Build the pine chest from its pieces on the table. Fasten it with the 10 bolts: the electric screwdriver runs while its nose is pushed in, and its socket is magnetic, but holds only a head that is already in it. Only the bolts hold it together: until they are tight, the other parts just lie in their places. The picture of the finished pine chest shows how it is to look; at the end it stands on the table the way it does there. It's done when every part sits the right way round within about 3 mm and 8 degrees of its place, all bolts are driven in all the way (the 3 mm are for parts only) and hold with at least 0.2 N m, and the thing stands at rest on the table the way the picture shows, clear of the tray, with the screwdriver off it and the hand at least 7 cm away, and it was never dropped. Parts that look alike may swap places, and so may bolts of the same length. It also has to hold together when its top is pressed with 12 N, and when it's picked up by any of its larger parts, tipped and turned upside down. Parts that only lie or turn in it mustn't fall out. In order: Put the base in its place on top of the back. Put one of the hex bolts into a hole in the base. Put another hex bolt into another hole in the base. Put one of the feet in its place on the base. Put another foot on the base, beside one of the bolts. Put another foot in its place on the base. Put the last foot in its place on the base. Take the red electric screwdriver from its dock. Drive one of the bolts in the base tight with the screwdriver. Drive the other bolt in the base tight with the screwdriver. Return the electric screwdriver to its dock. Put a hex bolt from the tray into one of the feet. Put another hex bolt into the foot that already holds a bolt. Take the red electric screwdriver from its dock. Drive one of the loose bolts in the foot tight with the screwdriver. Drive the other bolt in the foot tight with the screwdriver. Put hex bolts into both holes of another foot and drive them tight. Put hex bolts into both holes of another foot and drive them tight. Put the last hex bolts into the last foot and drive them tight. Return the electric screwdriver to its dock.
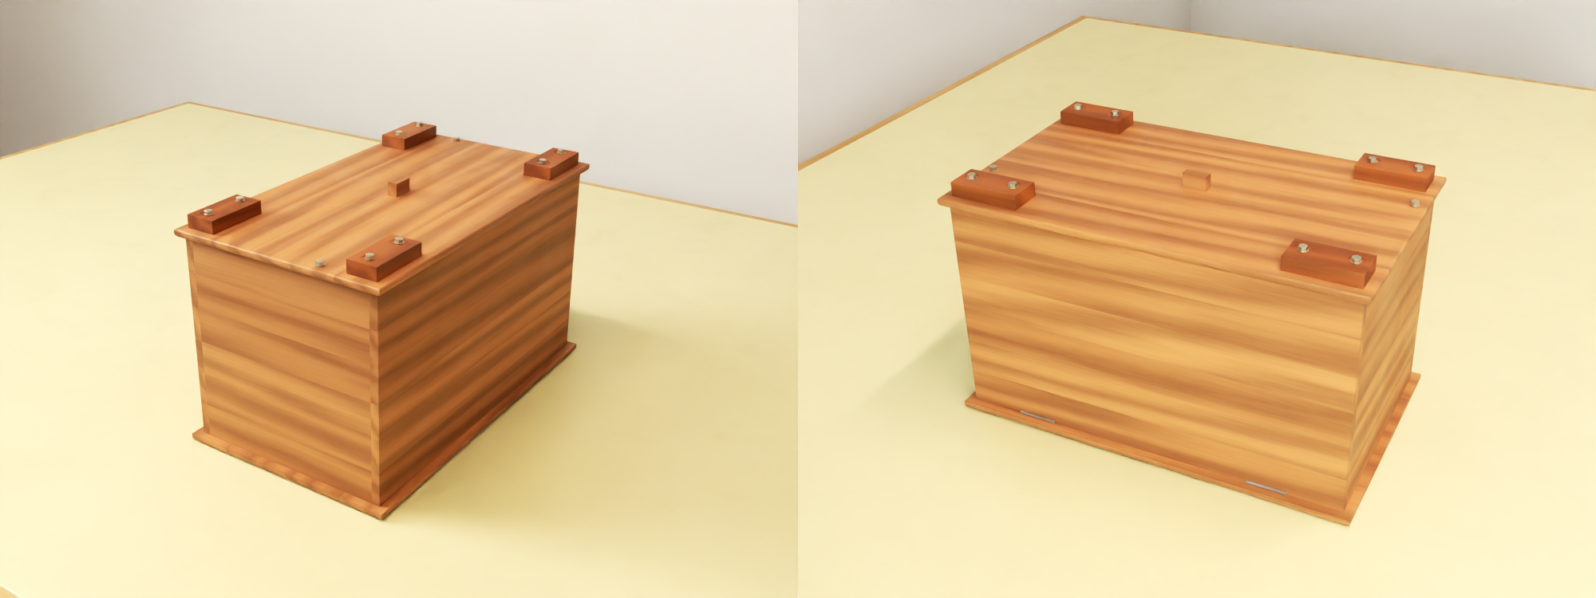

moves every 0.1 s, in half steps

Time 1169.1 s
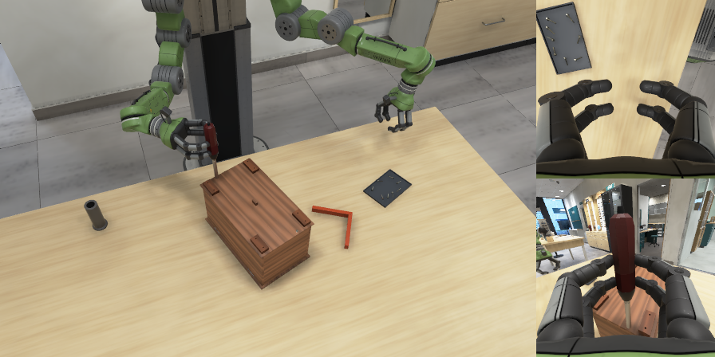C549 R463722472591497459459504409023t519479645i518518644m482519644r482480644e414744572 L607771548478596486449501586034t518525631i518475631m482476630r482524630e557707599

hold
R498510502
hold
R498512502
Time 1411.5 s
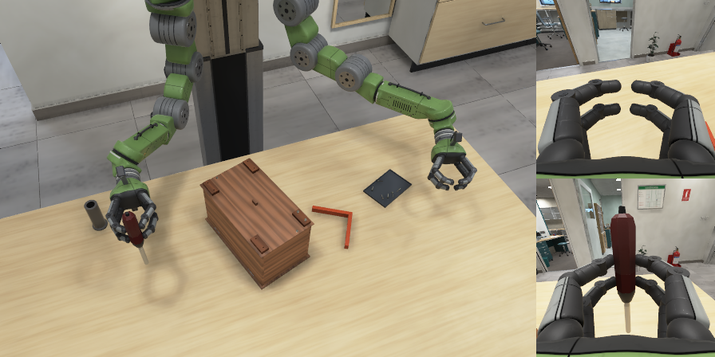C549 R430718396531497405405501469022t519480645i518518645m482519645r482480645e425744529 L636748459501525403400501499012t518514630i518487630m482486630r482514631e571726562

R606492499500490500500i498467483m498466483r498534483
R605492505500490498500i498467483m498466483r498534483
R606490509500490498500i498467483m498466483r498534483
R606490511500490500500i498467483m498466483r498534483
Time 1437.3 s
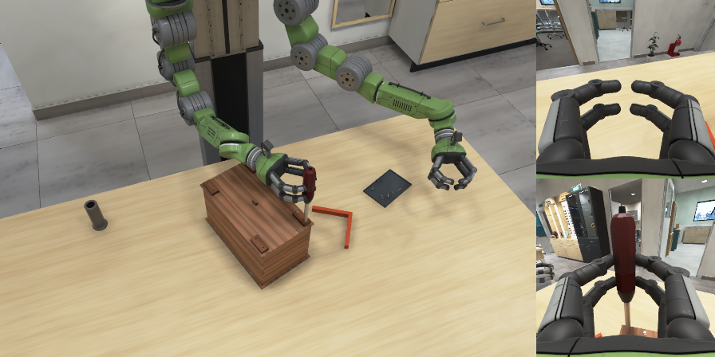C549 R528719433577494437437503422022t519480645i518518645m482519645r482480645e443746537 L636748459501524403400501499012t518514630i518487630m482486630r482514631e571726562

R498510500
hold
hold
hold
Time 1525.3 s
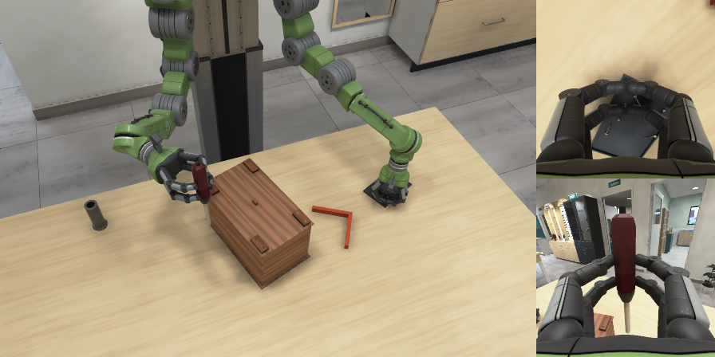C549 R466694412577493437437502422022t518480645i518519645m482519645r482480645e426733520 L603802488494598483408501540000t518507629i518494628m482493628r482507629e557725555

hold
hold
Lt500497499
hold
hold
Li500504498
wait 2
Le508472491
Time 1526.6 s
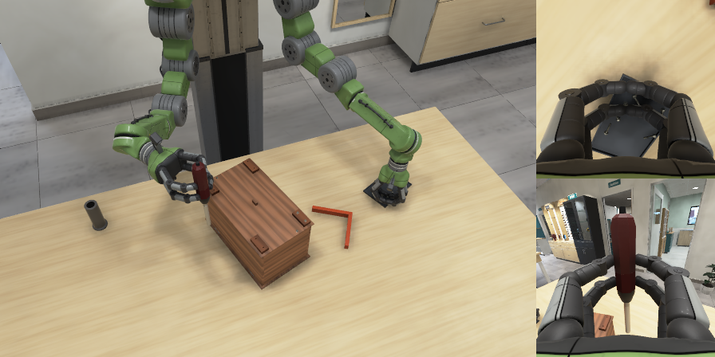C549 R466694412577493437437502422022t518480645i518519645m482519645r482480645e426734520 L603802488494598483408501540000t518506629i518494628m482493628r482507628e557723555

L498488502t500500499i500501499r500497499
L498478502500500502500t500500499i500501500m500502499r500498499
L500472502t500499500m500502499
L499482504t500500501i500501500r500499499
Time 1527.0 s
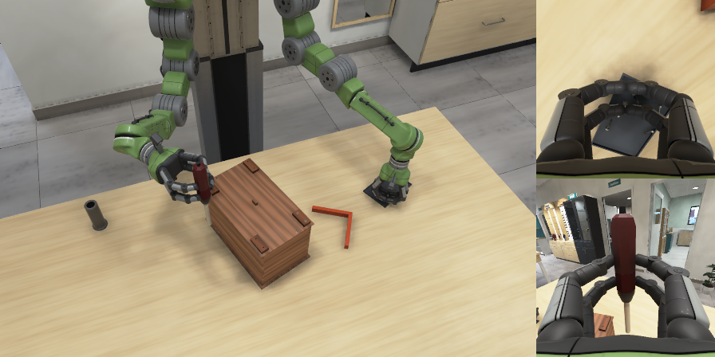C549 R467694412577493437437502422022t518480645i518519645m482519645r482480645e426734520 L603799488493598483408500540000t518507629i518494628m482493629r482507629e557721555

Li500501500m500501499
Li500501500m500501500
L500498502i500500499r500499500
Li500500499e503486494
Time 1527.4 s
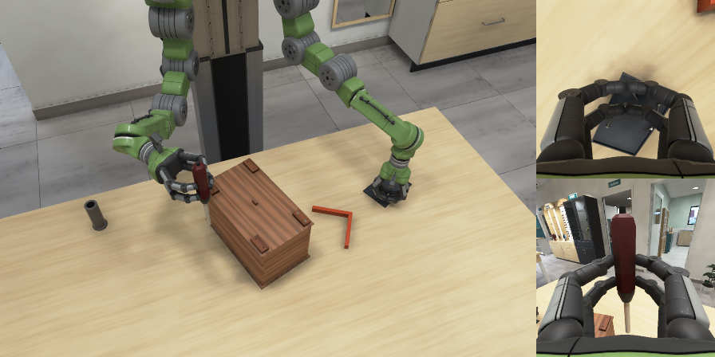C549 R466694412577493437437502422022t518480645i518519645m482519645r482480645e426734520 L603798488493598483408500540000t518508630i518493629m482493629r482507629e557721555

Lt500498500i500501500m500502500r500498500
Lt500498499
Li500502500
Lm500502499r500497499
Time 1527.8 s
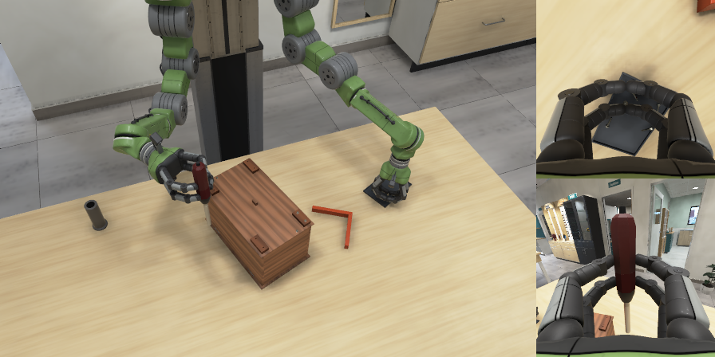C549 R466694412577493437437502422022t518480645i518519645m482519645r482480645e426733521 L603798488493598484408500539000t518507630i518493629m482493630r482507630e557719555

hold
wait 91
L498494502
L494488499
L485476491495500503500e493508503
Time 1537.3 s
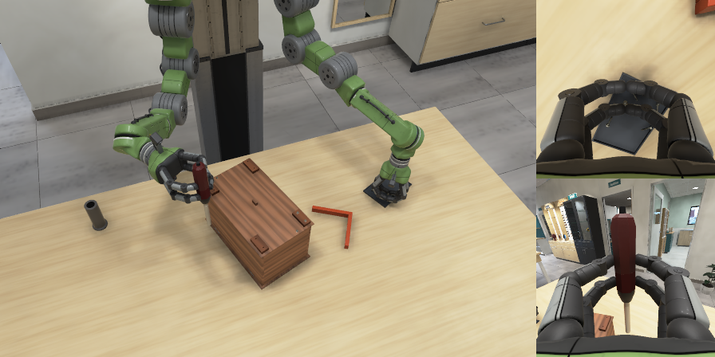C549 R467694412577493437437502422022t518480645i518519645m482519645r482480645e426733521 L603797488493598483408500540000t518507630i518493629m482493630r482507630e557719555

L473464481487500506500e486520510
Re500496498 L460450471481502507500e479520515
L447440463476502510500
L438436457474504512500
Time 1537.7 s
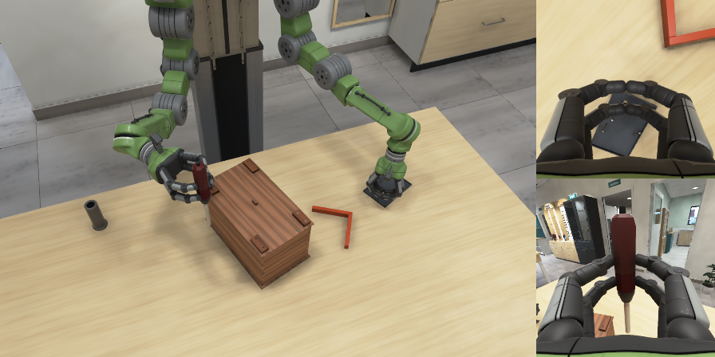C549 R467694412577493437437502422022t518480645i518519645m482519645r482480645e426732521 L595787482488595472408501540000t518507630i518493629m482493630r482507630e553722559

L433440453473504514500
L431442448473502514500
L431446448476502512500
L429446448476502510500
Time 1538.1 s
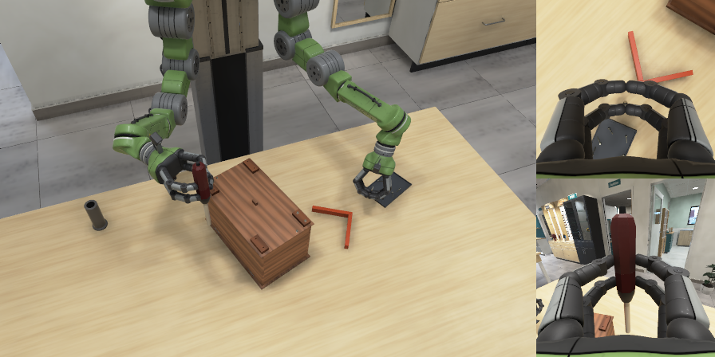C549 R466694412577493437437502422022t518480645i518519645m482519645r482480645e426733521 L580775471480587455409500542000t518507630i518493629m482493630r482507630e547721561

L428446448478502511500
L426446447478502511500
L428446446480502511500
L428448446480504511500
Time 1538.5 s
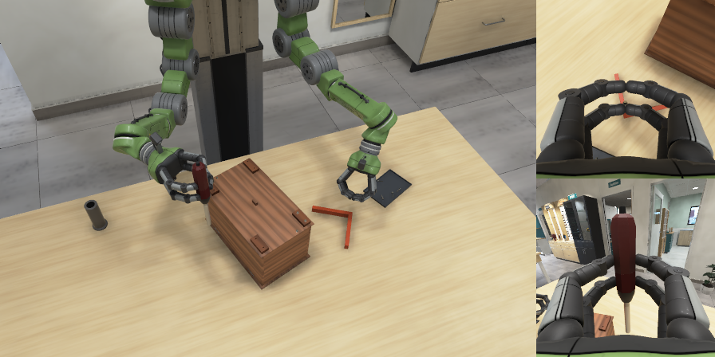C549 R466694412577493437437502422022t518480645i518519645m482519645r482480645e426733521 L565764459473578443410500543000t518507630i518493629m482493630r482507630e542721561

L428448444478504511500
L428452446478502511500
L428452448480500511500
L428450448480502511500
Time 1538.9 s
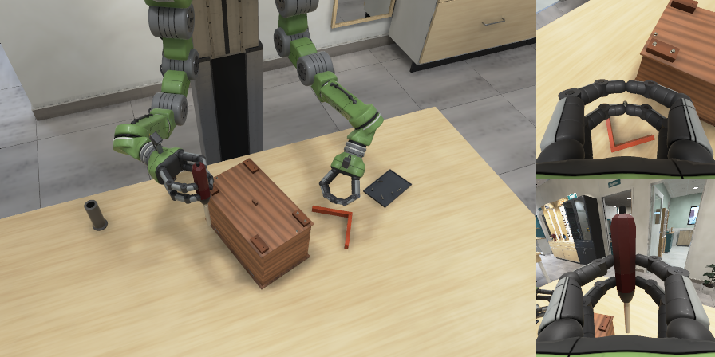C549 R466694412577493437437502422022t518480645i518519645m482519645r482480645e426733521 L549754447467567433410500544000t518507630i518493629m482493630r482507630e539720559

L428452446478502511500
L426456445478502511500
L424460447478502511500
L422460447476502510500
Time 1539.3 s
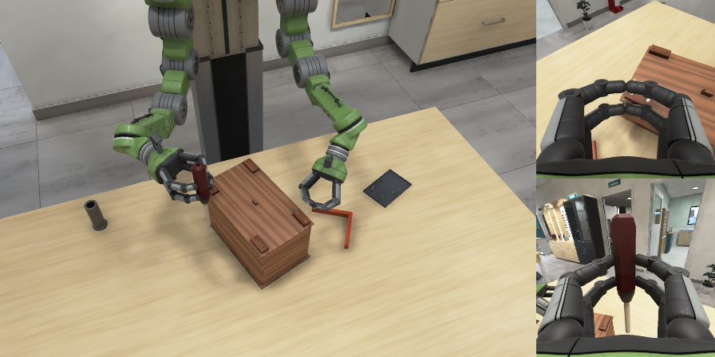C549 R466694412577493437437502422022t518480645i518519645m482519645r482480645e426733521 L533744435461554425411500546000t518507630i518493629m482493630r482506630e535721555

L422464443476502510500
L425470441474502512500
L425474439471502514500
L427486441471502516500r500498499
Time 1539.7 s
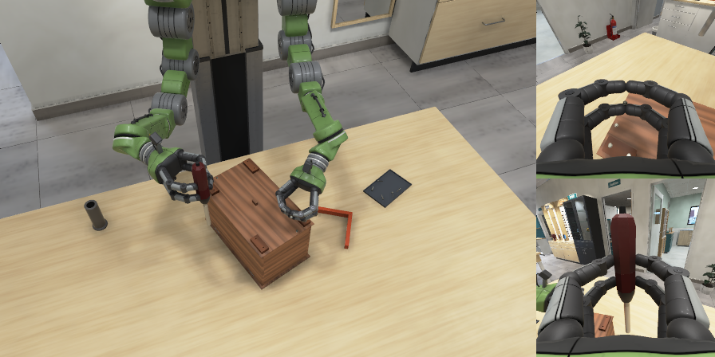C549 R466694412577493437437502422022t518480645i518519645m482519645r482480645e426733521 L519738424457539419412500547000t518507630i518493629m482493630r482506630e531722549

L428500448469502517500
L436518455471502516500
L451530464476500512500
L470534475483500507500
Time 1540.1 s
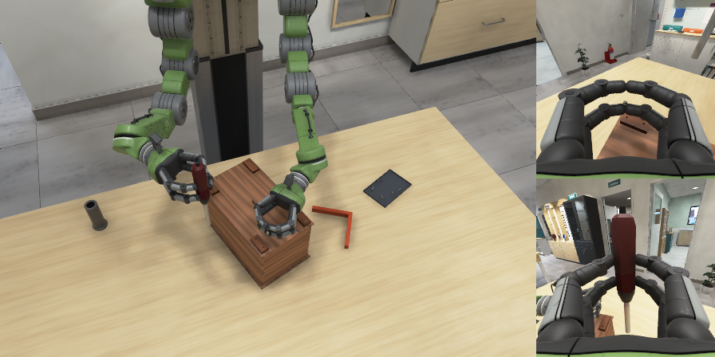C549 R466694412577493437437502422022t518480645i518519645m482519645r482480645e426733521 L504739412452518414413500549000t518507630i518493629m482493630r482506630e527728542

L486530490489500504500
L494518499
hold
L501500504
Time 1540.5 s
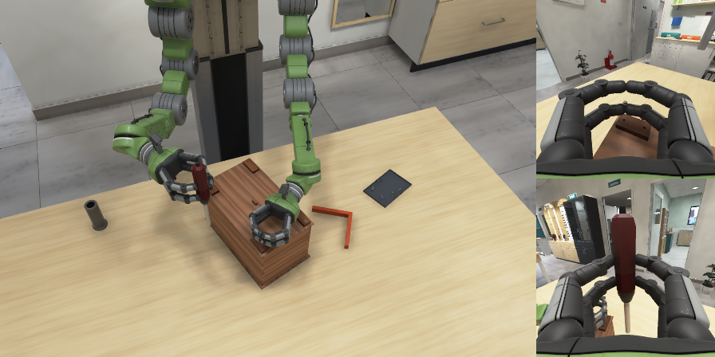C549 R466694412577493437437502422022t518480645i518519645m482519645r482480645e426733521 L500744409451511413413500549000t518507630i518493629m482493630r482506630e526731540

hold
hold
L502498502
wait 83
L501500504
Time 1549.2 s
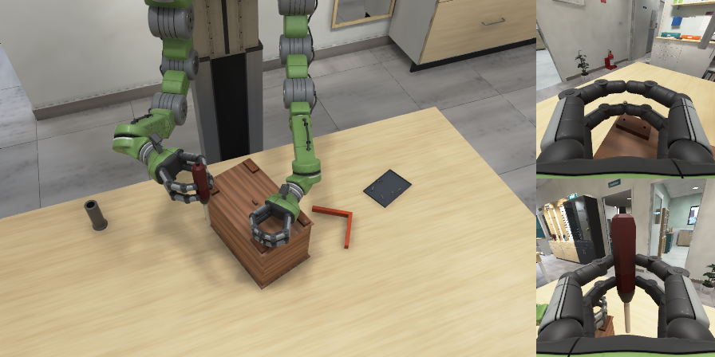C549 R466694412577493437437502422022t518480645i518519645m482519645r482480645e426733521 L501744409451511413413500549000t518507630i518493629m482493630r482506630e526731540

L501512504
L503520505
L503516505
hold
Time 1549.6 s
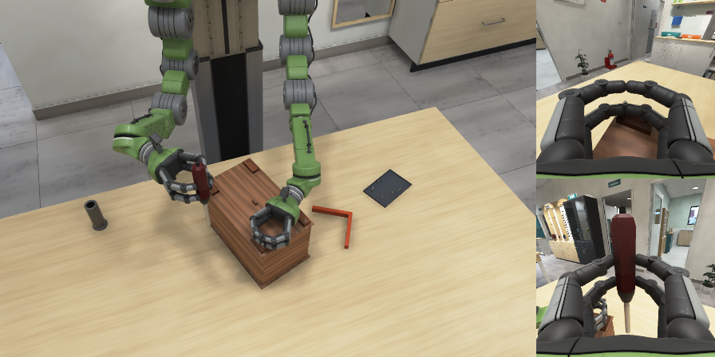C549 R466694412577493437437502422022t518480645i518519645m482519645r482480645e426733521 L501747409451511413413500549000t518507630i518493629m482493630r482506630e526732540

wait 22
Rt500522490
hold
hold
hold
L501496504
L501496504500500498500
